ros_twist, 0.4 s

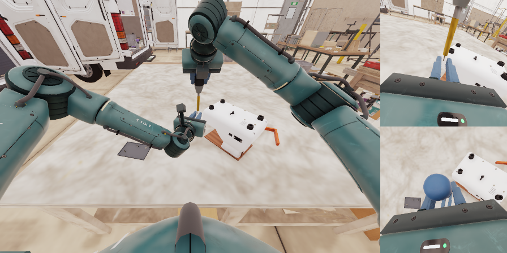R 571 -32 370, 62 1 -79, 2 -100 0, 36. L 559 -30 227, 93 -34 -13, -34 -94 0, 12. Base. Head 0 40. Camera 115 0 536, 77 0 -64, 0 -100 0

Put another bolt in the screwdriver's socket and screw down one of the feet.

right_twist: {linear: {x: 0.001, y: 0.000, z: 0.007}, angular: {x: 0.00, y: 0.00, z: 0.00}}
right_gripper: {position: 0.026}
left_twist: {linear: {x: -0.007, y: 0.002, z: 0.000}, angular: {x: 0.00, y: 0.00, z: 0.00}}
left_gripper: {position: 0.013}
cmd_vel: {linear: {x: 0.000, y: 0.000}, angular: {z: 0.000}}
head: {pan: 0.00, tilt: 0.00}
